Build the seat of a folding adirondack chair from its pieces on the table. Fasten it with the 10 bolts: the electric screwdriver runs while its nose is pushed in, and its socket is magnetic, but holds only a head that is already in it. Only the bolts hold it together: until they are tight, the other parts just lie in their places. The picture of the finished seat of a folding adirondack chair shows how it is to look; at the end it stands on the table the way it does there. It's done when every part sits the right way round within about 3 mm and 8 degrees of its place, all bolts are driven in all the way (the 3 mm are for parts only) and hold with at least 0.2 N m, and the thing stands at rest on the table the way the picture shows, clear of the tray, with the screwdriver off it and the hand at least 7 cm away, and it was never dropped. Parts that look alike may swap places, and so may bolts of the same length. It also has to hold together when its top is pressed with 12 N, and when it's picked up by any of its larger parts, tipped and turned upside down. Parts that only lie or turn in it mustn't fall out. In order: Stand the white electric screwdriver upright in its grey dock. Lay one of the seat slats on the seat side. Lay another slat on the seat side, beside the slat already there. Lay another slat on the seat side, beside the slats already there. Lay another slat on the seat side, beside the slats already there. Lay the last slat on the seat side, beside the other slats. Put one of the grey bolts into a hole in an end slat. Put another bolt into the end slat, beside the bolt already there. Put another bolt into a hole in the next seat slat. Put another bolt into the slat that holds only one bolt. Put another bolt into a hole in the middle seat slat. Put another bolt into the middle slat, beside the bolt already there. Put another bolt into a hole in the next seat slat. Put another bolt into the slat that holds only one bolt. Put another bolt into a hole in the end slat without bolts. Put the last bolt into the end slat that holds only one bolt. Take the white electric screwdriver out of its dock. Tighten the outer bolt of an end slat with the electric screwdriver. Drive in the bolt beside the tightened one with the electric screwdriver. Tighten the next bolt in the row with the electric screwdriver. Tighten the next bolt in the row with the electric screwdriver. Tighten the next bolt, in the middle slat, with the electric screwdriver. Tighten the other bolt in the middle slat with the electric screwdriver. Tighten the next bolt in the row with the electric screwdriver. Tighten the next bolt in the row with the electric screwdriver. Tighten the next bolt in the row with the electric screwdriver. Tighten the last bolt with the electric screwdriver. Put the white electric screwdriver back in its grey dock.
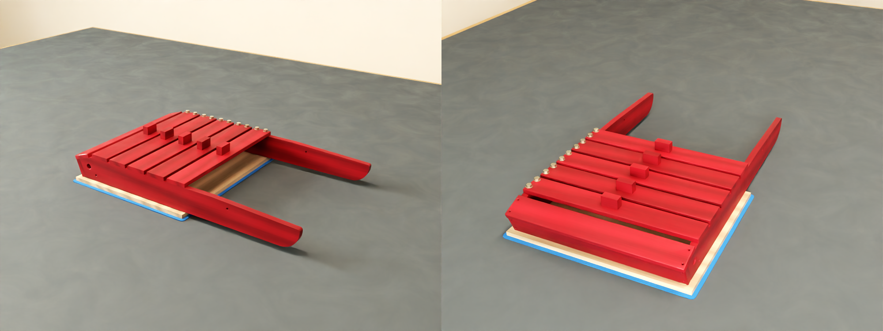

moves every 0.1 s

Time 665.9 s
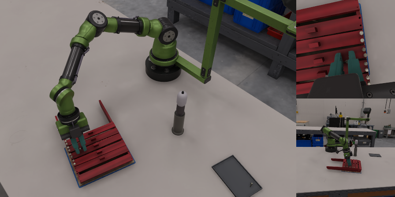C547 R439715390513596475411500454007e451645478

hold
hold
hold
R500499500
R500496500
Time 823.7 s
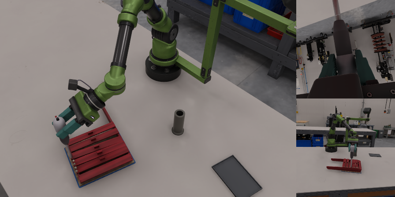C547 R429676382422549460545499411038e490611471

hold
hold
hold
hold
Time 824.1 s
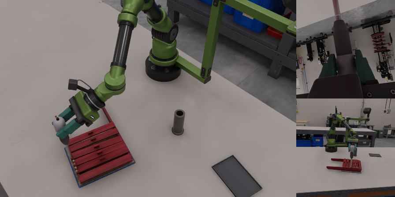C547 R429676382422549460545499411038e490611471

hold
R501504500
hold
R501505499
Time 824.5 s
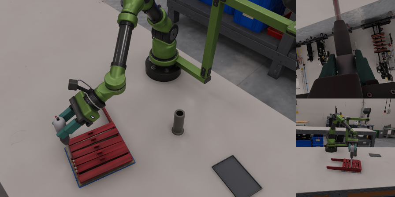C547 R429676382422549460545499411038e490611471

hold
R501505500
hold
hold
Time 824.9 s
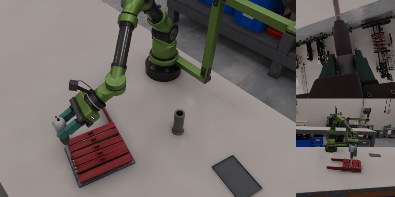C547 R430677382422549460545500411038e490611471

R500505501
R500506501
hold
hold
